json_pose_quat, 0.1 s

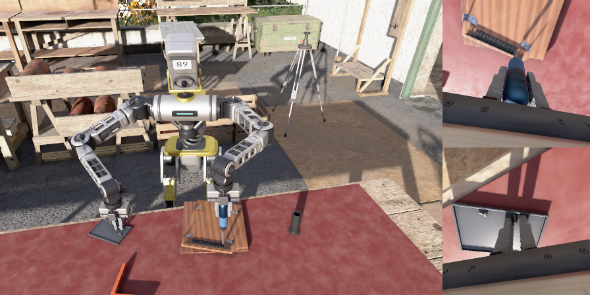R 467 -263 15, 0 0 -100, 1 100 0, 12. L 567 176 193, 0 1 -100, -2 100 1, 32. Base. Camera 1407 168 1005, -85 0 -53, 0 100 0
{"right": {"position": [0.467, -0.263, 0.015], "rotation": [0.000, -0.004, -1.000, 0.001], "gripper": 0.012}, "left": {"position": [0.567, 0.176, 0.193], "rotation": [0.002, 0.012, -1.000, -0.004], "gripper": 0.032}, "base": [0.000, 0.000, 0.000]}

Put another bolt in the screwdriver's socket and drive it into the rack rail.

{"right": {"position": [0.467, -0.263, 0.014], "rotation": [0.000, -0.005, -1.000, 0.003], "gripper": 0.000}, "left": {"position": [0.568, 0.173, 0.194], "rotation": [0.003, 0.012, -1.000, -0.005], "gripper": 0.022}}
